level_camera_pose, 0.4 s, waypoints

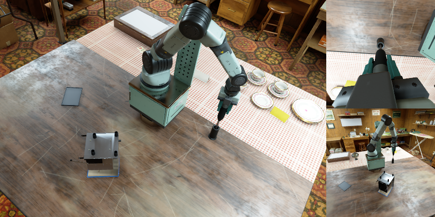R 397 961 873, 0 100 0, -93 0 37, 35. Camera 1198, 8 75 66, 99 -10 0
R599740468500600500407500537035

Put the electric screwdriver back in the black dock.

R599754468500600500407500537000
